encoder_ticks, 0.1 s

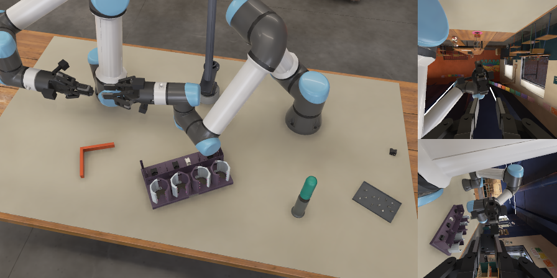R joints -58 -10 123 29 59 -78, 332 -364 1071, 0 100 -9, 15 8 99, 23. L joints 47 33 106 229 55 0, 331 -264 1081, 15 -99 0, 99 15 0, 30. Camera 1122 219 2011, -58 -11 -81, -19 98 0
1386,1938,3443,2379,2716,1157,23,2580,2427,3257,4658,2677,2048,30

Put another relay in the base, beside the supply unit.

1422,1951,3447,2337,2675,1043,13,2579,2427,3257,4658,2677,2048,30
